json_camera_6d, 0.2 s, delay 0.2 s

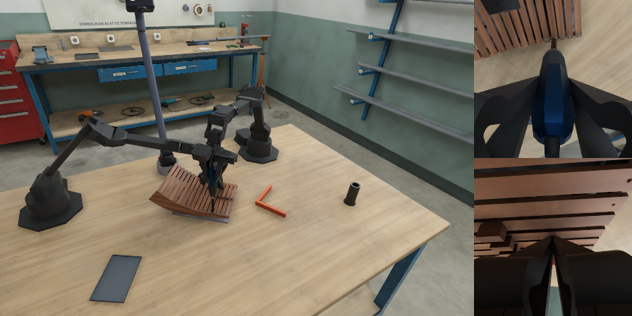R -61 120 1103, 53 76 37, 18 -53 83, 0. L -83 68 904, -13 92 38, 91 26 -32, 27. Camera 751, 4 -84 -54
{"right": {"position": [-0.061, 0.120, 1.103], "rotation": [-0.828, 0.376, 0.416, 0.177, -0.529, 0.830], "gripper": 0.000}, "left": {"position": [-0.083, 0.068, 0.904], "rotation": [0.393, -0.307, 0.867, 0.911, 0.258, -0.321], "gripper": 0.027}}

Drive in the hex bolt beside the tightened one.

{"right": {"position": [-0.061, 0.120, 1.103], "rotation": [-0.827, 0.377, 0.416, 0.176, -0.531, 0.829], "gripper": 0.000}, "left": {"position": [-0.071, 0.067, 0.906], "rotation": [0.378, -0.286, 0.880, 0.909, 0.292, -0.296], "gripper": 0.022}}
